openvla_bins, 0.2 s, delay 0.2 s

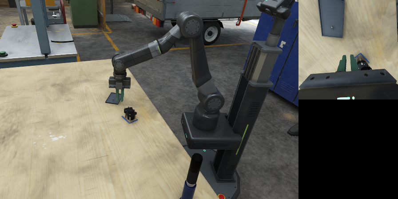R -159 -3 1196, -6 89 45, 100 4 5, 12. Base. Camera 1488, 6 -84 -54

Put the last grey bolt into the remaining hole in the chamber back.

115 120 151 91 123 121 28 128 128 128
